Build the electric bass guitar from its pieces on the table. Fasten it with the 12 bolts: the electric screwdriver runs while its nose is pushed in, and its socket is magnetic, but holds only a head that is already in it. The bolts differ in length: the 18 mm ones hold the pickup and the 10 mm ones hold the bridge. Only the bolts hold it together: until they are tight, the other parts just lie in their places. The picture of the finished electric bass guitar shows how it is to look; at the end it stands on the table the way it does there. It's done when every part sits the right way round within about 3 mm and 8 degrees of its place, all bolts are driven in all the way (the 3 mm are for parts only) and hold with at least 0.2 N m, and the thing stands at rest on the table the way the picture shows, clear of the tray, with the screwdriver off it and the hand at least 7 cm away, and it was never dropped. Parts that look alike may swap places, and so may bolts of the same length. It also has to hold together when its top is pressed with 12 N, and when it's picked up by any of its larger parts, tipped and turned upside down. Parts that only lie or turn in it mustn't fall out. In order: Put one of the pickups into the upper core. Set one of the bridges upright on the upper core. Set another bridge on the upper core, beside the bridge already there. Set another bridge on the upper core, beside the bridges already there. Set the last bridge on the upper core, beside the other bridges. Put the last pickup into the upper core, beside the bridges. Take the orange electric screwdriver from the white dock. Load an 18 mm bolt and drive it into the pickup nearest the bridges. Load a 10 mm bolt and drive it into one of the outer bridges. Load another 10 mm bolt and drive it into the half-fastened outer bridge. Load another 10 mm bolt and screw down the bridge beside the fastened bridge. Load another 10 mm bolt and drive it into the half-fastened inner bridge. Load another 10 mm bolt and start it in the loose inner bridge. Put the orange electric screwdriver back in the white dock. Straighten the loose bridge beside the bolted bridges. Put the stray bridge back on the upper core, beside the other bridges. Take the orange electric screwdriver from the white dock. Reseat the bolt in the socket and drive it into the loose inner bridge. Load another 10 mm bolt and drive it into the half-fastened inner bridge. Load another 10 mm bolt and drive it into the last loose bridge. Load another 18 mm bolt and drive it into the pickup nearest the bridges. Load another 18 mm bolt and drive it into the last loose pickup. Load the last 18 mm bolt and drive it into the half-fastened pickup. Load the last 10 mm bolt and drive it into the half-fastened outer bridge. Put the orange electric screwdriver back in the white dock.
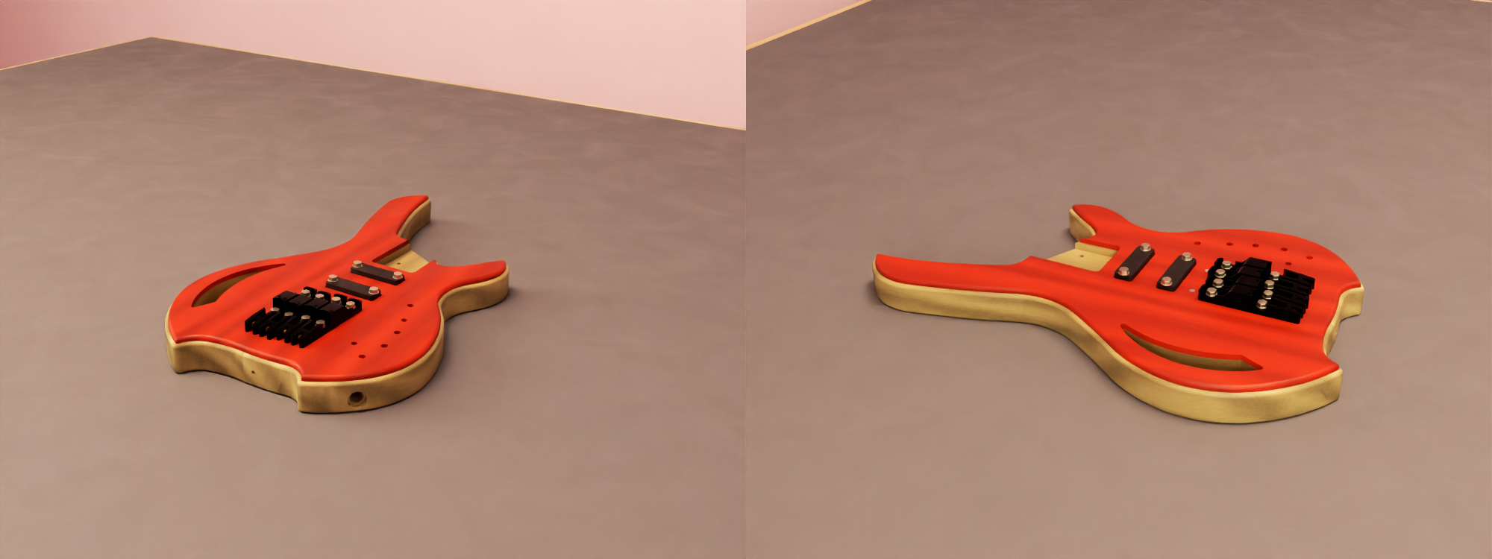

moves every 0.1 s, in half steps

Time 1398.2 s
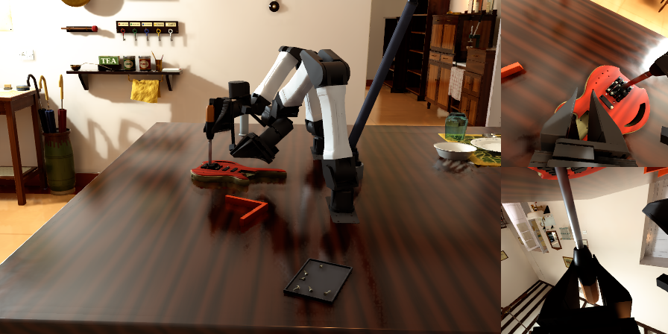C517 R468596645448504415585504448029 L489611626430567476468500595024

R517578514
hold
hold
R519578515
hold
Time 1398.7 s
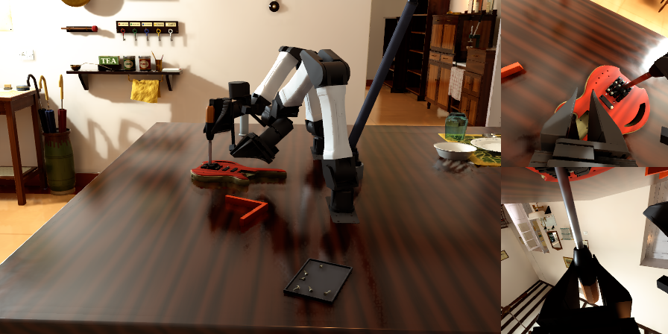C517 R468597646448505415585505448029 L489611626430567476468500595024

hold
hold
hold
hold
hold
